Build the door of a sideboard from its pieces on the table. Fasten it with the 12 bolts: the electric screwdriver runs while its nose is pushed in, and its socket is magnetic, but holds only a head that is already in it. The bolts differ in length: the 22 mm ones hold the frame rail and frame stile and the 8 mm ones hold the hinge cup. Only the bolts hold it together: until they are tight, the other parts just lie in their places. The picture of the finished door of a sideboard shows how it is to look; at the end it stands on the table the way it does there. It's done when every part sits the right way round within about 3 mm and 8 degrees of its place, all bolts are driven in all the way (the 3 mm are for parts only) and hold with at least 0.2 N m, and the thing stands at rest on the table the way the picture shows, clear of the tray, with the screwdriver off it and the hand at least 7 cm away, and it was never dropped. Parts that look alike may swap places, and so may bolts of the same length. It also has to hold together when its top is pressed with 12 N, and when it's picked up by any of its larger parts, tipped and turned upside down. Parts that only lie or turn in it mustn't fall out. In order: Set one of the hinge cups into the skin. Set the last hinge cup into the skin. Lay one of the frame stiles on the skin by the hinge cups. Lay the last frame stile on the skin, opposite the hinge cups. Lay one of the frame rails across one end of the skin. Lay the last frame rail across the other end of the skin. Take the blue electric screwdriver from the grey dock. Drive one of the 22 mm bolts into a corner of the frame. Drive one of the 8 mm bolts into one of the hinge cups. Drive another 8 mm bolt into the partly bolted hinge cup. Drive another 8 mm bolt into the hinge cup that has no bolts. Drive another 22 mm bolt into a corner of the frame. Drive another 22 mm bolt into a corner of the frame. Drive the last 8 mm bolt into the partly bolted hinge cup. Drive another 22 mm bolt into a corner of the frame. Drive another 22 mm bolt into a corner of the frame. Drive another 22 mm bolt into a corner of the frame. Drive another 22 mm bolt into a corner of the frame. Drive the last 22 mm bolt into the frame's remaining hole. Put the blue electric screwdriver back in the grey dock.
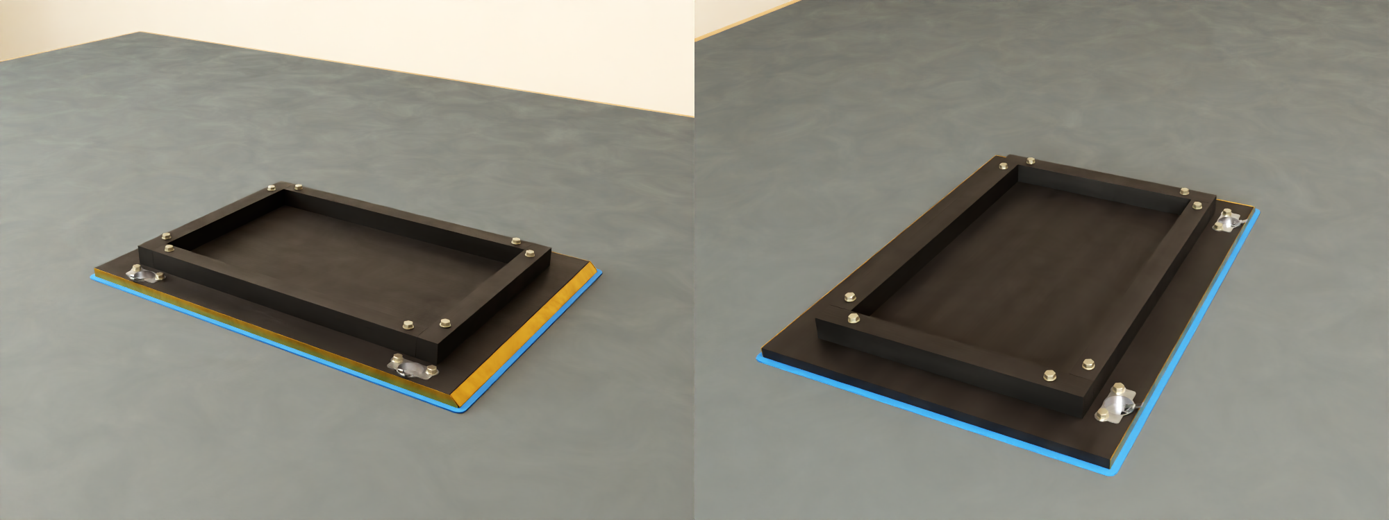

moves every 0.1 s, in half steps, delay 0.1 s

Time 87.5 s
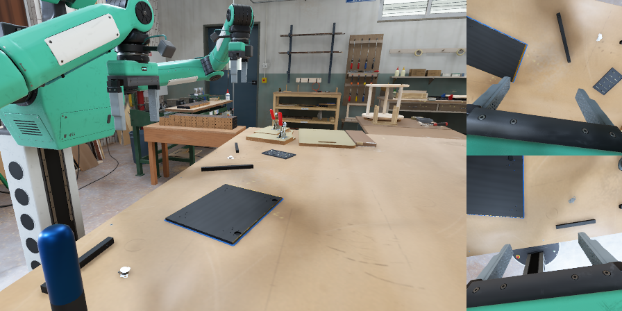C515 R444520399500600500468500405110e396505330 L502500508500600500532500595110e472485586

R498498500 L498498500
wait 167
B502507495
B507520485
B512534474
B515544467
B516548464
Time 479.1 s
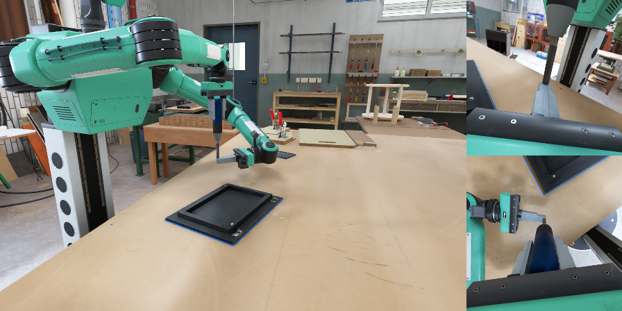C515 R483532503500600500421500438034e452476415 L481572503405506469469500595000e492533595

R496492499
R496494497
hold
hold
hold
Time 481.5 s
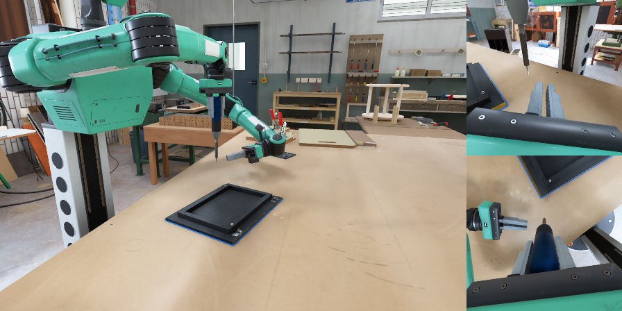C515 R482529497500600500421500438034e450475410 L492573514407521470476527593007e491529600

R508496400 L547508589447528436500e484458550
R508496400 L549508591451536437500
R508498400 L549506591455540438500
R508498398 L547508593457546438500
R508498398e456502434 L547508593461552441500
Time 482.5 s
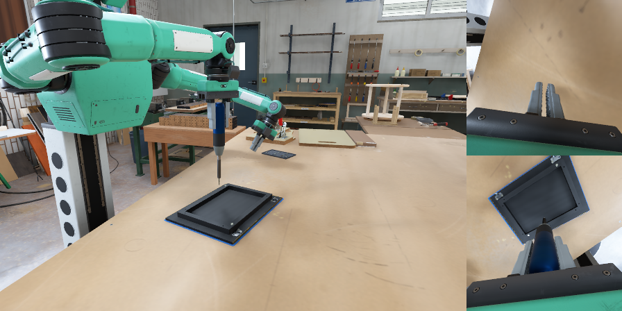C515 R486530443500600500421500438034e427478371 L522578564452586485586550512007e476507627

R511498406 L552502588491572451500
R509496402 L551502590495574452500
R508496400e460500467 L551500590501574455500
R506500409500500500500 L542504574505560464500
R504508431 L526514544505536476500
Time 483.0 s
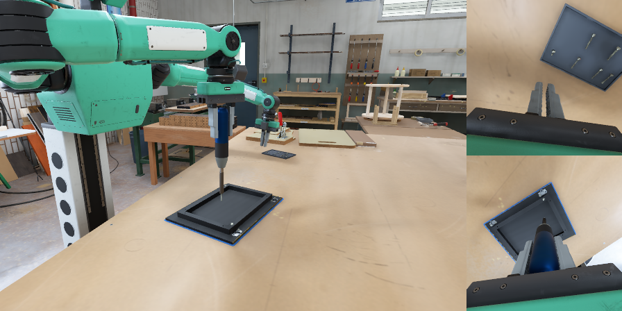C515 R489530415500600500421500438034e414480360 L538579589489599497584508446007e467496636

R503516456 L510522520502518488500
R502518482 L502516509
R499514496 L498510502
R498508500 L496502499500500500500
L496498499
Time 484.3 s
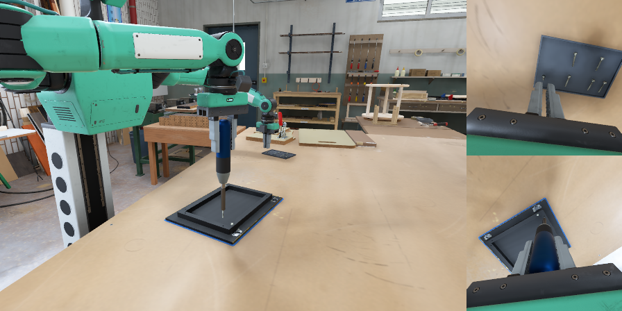C515 R490536405500600500421500438034e410483356 L542584595500600500573500432007e465495637

hold
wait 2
R498502500
R498512498
R498518498
R498518500
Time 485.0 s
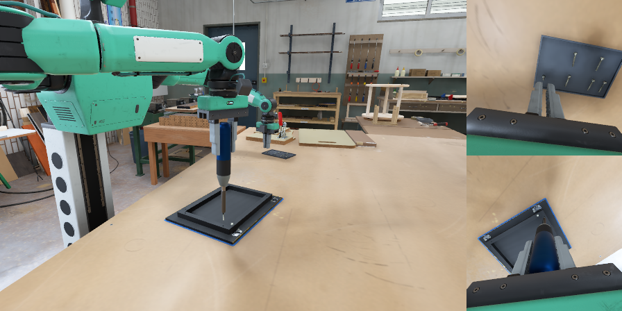C515 R490538405500600500421500438034e410484356 L542584595500600500573500432007e465495637

R496512501
R496506499
R498502500
R498500500
hold
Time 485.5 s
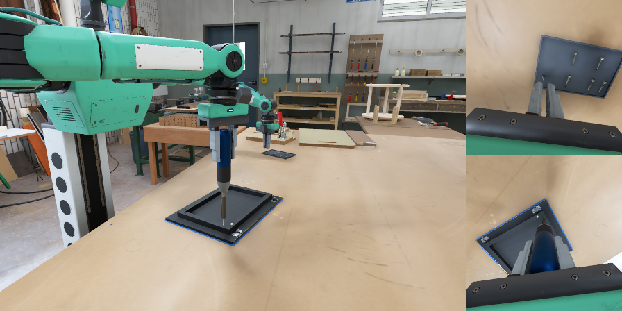C515 R490542405500600500421500438034e410486356 L541584595500600500573500432007e465495637

R496498497
hold
R498500500
R498502500
R496504499
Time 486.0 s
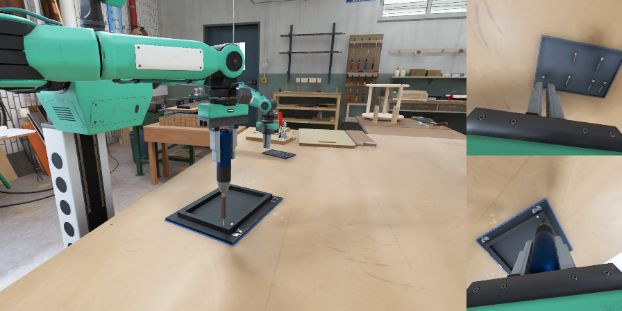C515 R490542405500600500421500438034e410486356 L541584595500600500573500432007e465495637

hold
hold
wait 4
R498500500
R498494500
R496490499
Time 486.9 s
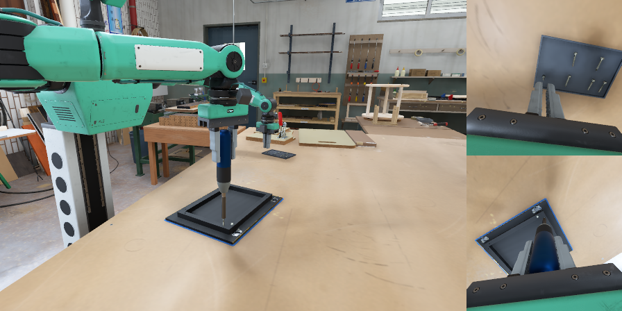C515 R490542405500600500421500438034e410486356 L541584595500600500573500432007e465495637

hold
hold
R496496499
R496498499
hold
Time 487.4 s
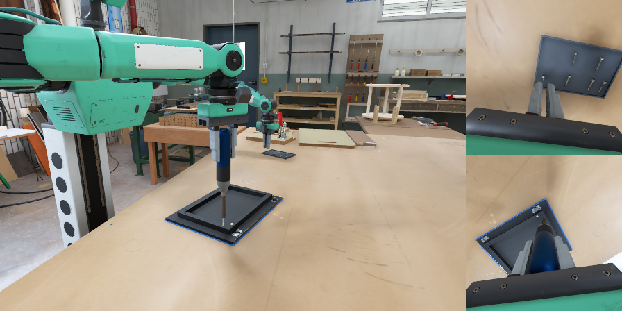C515 R490541405500600500421500438034e410485356 L542584595500600500573500432007e465495637

R498498500
R498500500
R498500500
hold
hold
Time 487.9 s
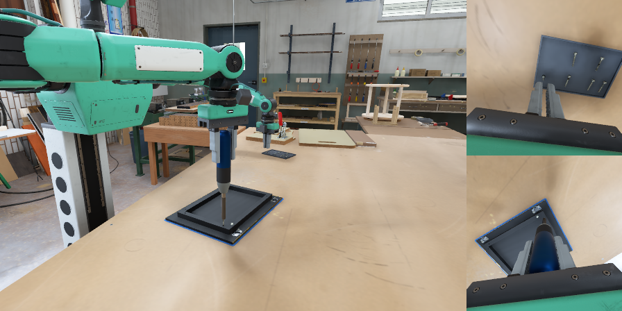C515 R490542405500600500421500438034e410486356 L542584595500600500573500432007e465495637

hold
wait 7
R496502499 L496502499
R498508500 L496508499
R498510500 L496516499
R498508500 L495526497
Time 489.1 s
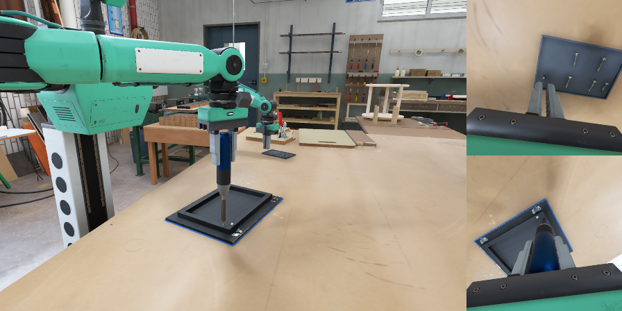C515 R490544405500600500421500438034e410487356 L541585595500600500573500432007e465495637

R496504499 L493526496
R496500497 L494516499
R498500498 L498508500
R498502500 L498506500
R498506500 L498504500
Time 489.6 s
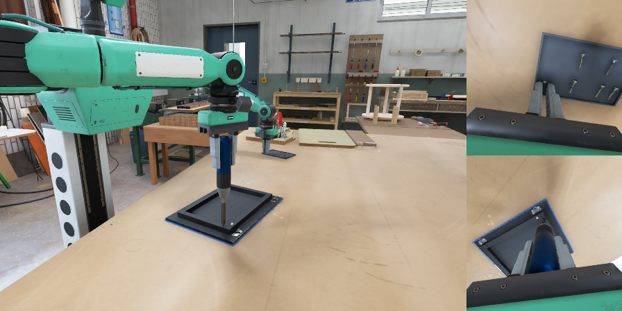C515 R490545405499600500421500438034e410488356 L541591595500600500573500432007e466497636

R496512499 L498504500
R498514500
hold
hold
hold
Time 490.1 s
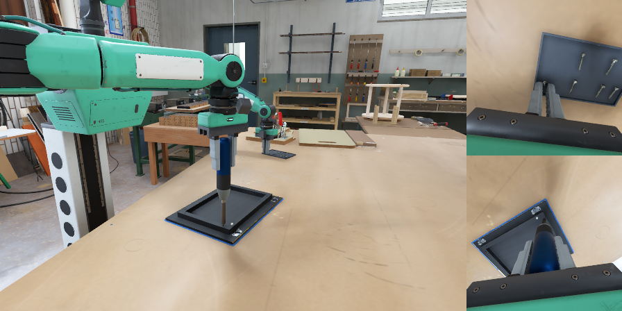C515 R490546405499600500421500438034e411488357 L541591595500600500573500432007e466498636

hold
hold
hold
L498506500500500500497
L496504501
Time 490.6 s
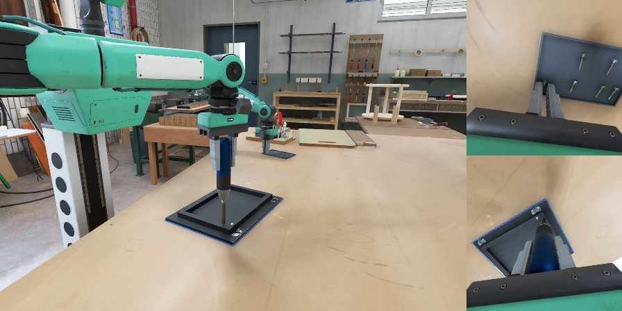C515 R490547405499600500421500438034e411488357 L541591595500600500573500432007e466498636

L496504501500500500497
hold
hold
hold
hold
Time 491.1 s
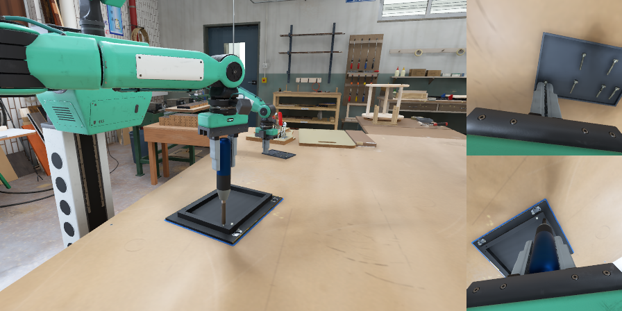C515 R490547405499600500421500438034e411488357 L540591595500600500573500432002e466497636

hold
hold
hold
hold
hold
